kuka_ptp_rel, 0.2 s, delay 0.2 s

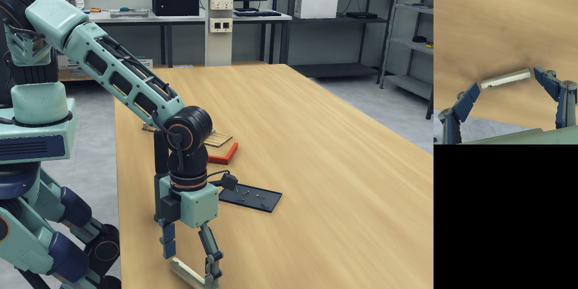R joints 83 58 40 82 -42 55 -61, 336 -492 788, 0 0 -100, 49 -87 0, 114. Torso joints 305. Base. Camera 230 -1149 1330, 21 89 -40, 97 -22 2

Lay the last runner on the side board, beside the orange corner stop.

PTP_REL {A1 -0.02, A2 0.14, A3 -0.10, A4 0.02, A5 -0.06, A6 -0.16, A7 0.02}
